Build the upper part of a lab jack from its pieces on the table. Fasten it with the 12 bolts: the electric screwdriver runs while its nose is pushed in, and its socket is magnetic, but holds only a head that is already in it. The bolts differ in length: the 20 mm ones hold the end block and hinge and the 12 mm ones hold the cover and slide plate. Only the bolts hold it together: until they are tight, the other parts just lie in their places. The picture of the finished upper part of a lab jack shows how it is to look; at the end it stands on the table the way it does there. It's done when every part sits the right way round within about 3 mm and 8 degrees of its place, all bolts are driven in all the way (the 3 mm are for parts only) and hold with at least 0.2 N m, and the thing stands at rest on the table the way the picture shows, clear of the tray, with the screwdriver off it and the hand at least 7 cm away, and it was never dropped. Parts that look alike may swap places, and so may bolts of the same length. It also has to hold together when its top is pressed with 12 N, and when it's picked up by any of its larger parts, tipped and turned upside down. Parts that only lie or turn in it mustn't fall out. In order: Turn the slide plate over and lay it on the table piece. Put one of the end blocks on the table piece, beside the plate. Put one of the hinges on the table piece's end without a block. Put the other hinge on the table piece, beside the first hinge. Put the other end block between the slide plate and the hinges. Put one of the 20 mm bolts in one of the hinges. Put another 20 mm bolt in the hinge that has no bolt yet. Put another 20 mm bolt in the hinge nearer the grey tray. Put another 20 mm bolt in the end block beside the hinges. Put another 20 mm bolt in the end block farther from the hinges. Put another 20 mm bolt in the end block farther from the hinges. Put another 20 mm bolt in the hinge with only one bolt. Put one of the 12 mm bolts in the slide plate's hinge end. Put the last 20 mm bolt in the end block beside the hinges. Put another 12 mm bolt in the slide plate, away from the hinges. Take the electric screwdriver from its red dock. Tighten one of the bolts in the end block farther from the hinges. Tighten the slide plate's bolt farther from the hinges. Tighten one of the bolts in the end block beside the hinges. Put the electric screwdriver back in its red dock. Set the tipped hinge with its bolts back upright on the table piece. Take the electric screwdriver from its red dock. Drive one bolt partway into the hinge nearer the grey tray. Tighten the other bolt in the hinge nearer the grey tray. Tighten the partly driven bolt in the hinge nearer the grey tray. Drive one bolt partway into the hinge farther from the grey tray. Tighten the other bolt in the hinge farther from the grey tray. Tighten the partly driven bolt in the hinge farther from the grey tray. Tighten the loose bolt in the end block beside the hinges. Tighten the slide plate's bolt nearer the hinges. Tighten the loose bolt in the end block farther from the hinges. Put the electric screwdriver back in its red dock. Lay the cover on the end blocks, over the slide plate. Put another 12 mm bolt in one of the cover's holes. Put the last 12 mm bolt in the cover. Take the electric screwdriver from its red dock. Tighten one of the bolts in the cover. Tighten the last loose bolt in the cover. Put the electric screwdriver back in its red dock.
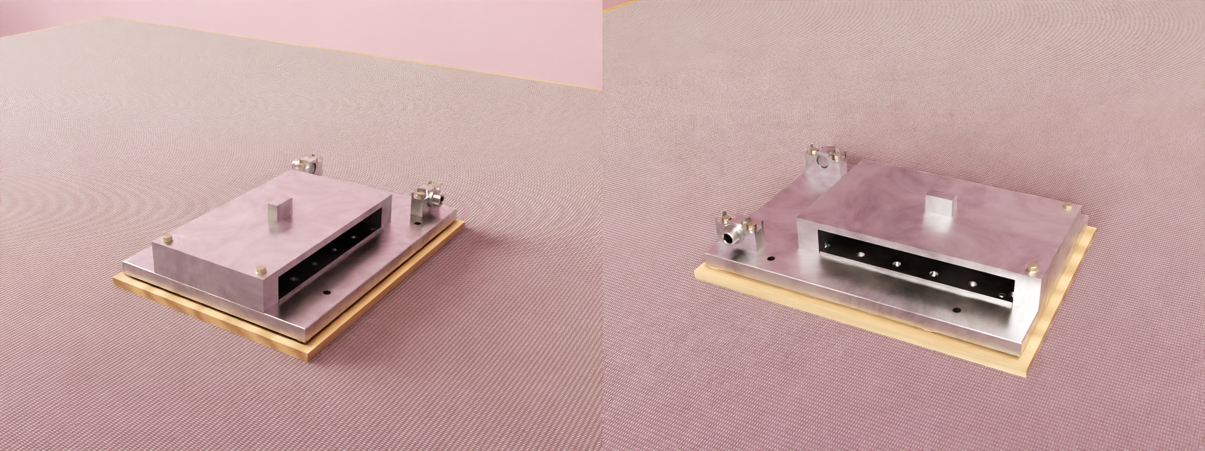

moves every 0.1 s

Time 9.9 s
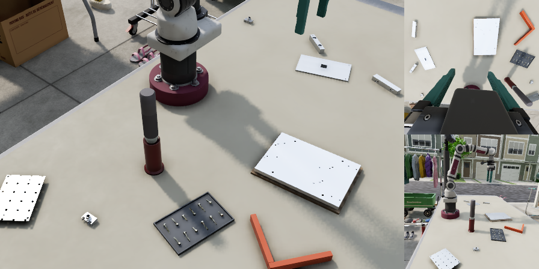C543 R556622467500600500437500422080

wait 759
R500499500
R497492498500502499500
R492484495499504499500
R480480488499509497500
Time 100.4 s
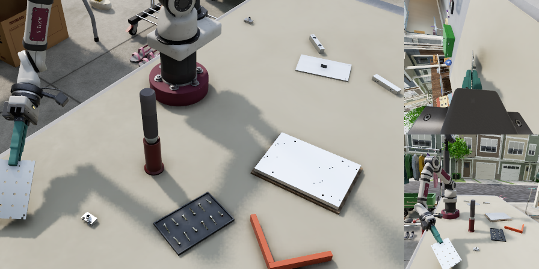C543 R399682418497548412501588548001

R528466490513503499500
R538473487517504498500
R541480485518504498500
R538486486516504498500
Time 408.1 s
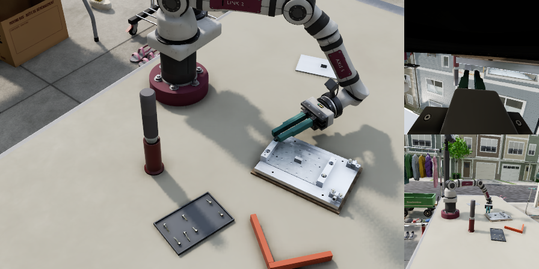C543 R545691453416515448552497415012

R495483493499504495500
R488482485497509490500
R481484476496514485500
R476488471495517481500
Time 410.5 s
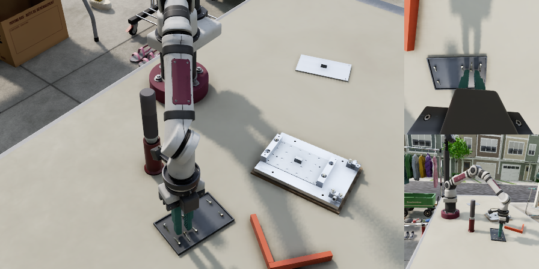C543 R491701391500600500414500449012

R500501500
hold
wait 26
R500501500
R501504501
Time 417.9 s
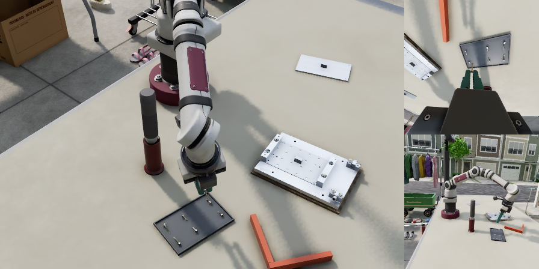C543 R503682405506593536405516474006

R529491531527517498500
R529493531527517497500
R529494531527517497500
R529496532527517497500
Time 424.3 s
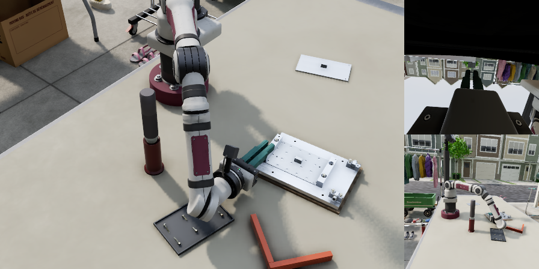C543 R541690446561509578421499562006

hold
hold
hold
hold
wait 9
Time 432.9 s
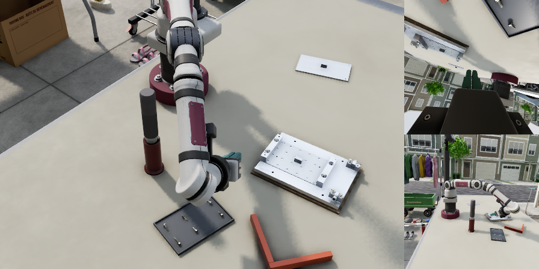C543 R517682427530557577405522521002

R465499472474482502500
R465500471474482502500
R465502470474483502500
R464505469473483501500
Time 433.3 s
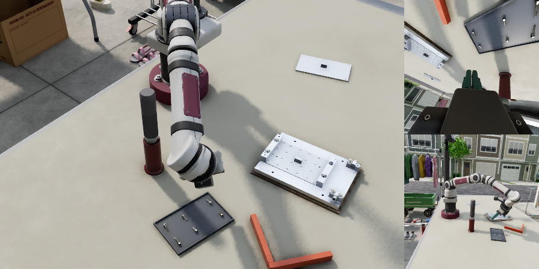C543 R503683415513582556403523490002

R465506469473483501500
R465508469473483502500
R465512469473483502500
R465516470473483502500
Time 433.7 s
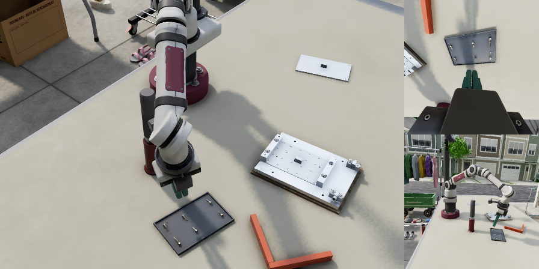C543 R488687402503597524409512460002

R469523474476485501500
R474528479480488501500
R484527486487493501500
R492522494493497501500
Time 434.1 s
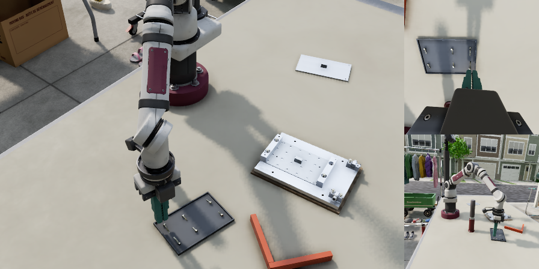C543 R479698394500600501416501446002

R497513498
hold
hold
hold
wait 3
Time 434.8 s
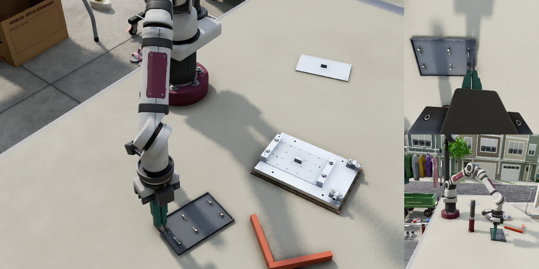C543 R479700394500600499416499445002

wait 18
R500501500
R501504501500499500500
R502506501
R501505500
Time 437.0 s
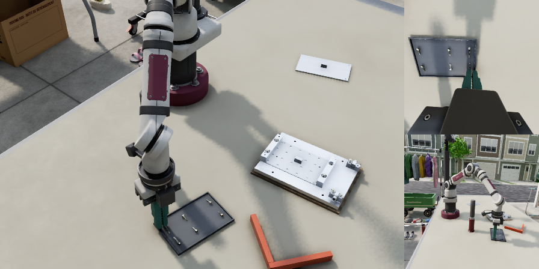C543 R479702394500600499417499445002

R501503500
R504501502
R507501504
R509501505
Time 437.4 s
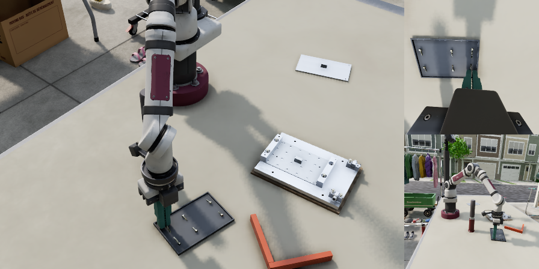C543 R481702395500600499417499445002

R509500505
R506498503
R502496501500500500510
R500495501
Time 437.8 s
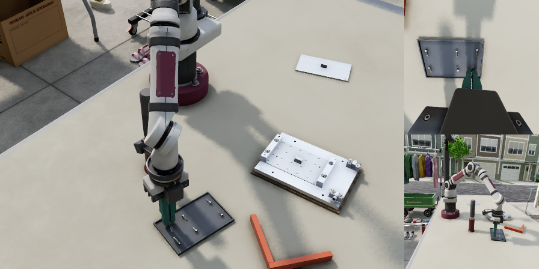C543 R483701396499600499417499445002

hold
R500499500
hold
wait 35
R500500500500502500500
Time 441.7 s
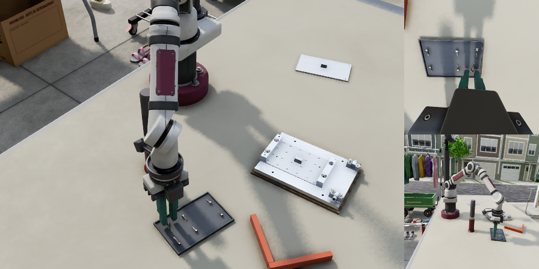C543 R483700396499600499417499445012

R499501501498507499500
R498501502497512498500
R498501501497513498500
R499502501498510499500
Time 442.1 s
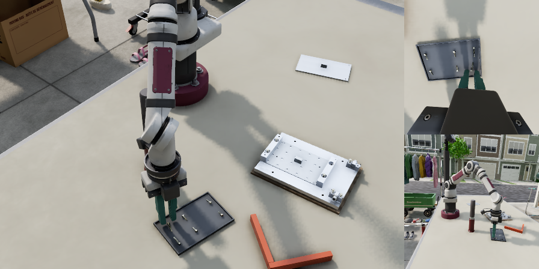C543 R482701397501600496410499457012

R500506501499505499500
R500508500
hold
hold
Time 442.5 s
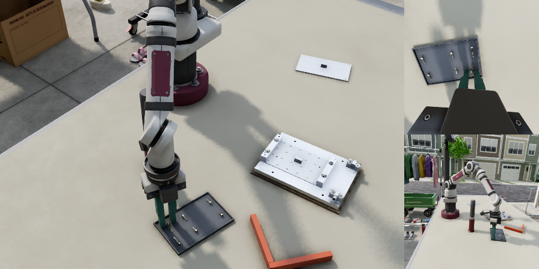C543 R482703397502600495408500461012

R500500500500500500488
hold
hold
hold
hold
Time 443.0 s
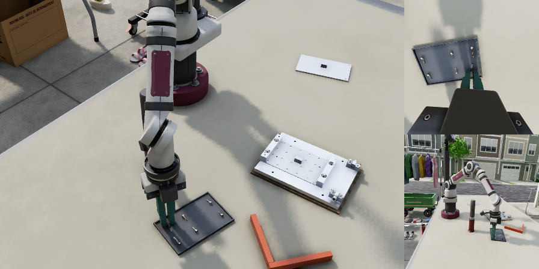C543 R482703397502600495408500461006

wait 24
R500496500
R500490500
R501480499499499501500
R503470500499498502500
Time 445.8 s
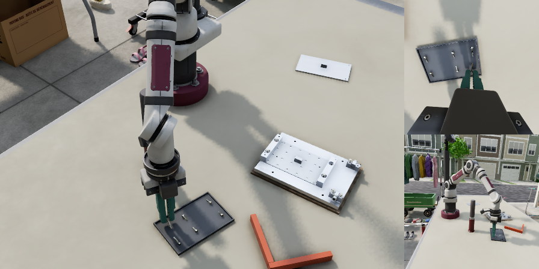C543 R482699397501600494408499461006

R511465503499494506500
R523467507497487512500
R533473510495481517500
R536479512494478519500
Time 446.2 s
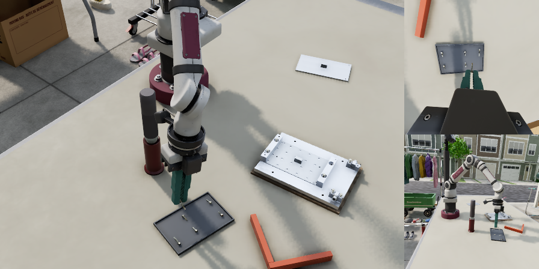C543 R490685399487598488417483446006

R537484512494478519500
R538487513494478519500
R538489513495478519500
R538490514495478519500
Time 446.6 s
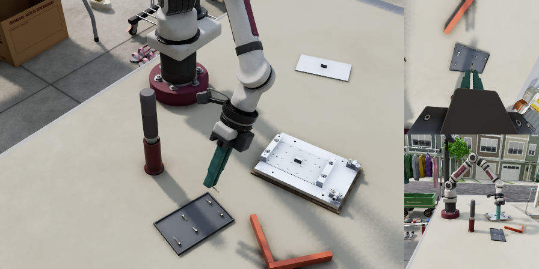C543 R504680404469591474443460429006

R539491513494478519500
R540493512493478519500
R541495512494478519500
R542496513494477519500
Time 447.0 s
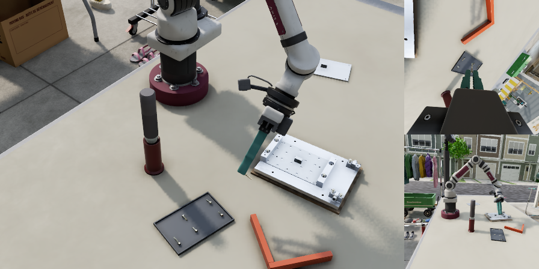C543 R523676410455575451487440421006

R542496514494478519500
R542497514494478519500
R542498514494478519500
R541499514494477519500
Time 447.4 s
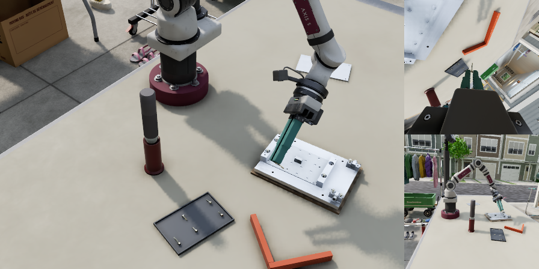C543 R538674415455559433524436427006

R541500513493477520500
R541501512493477520500
R540502512494478519500
R540502512494478519500
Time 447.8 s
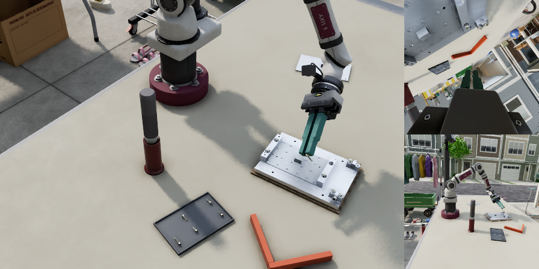C543 R558674422468538413567444451006

R540502512494477519500
R539503512494477519500
R538505512494477519500
R537507512493477519500
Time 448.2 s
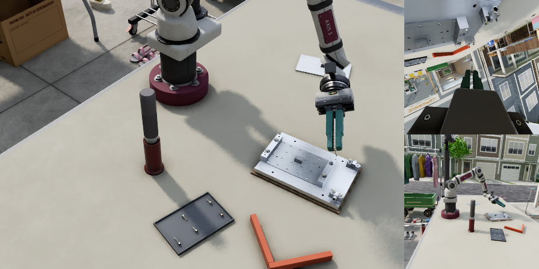C543 R575675427489523403591463481006

R536510511493477520500
R536512511494477520500
R530516510495481517500
R520521507497486511500
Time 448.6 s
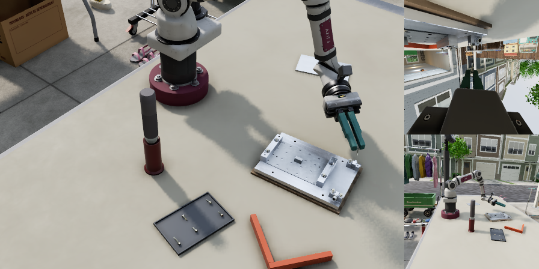C543 R590680432514514402599489513006

R511522504498492506500
R504517501500496503500
R501511500
hold
